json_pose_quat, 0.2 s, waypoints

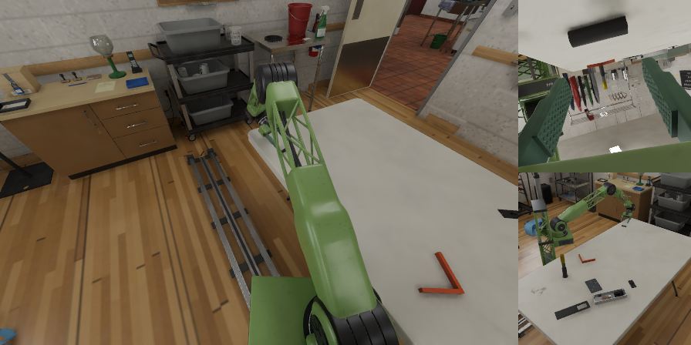R 864 100 57, -64 -65 -42, 72 -70 -1, 73. Base. Head 2 48. Camera 19 197 747, 67 2 -74, 3 -100 0
{"arm": {"position": [0.864, 0.100, 0.057], "rotation": [0.205, 0.776, 0.330, -0.497], "gripper": 0.073}, "base": [0.000, 0.000, 0.000], "head": [0.034, 0.836]}

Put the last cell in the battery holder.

{"arm": {"position": [0.862, 0.095, 0.044]}}
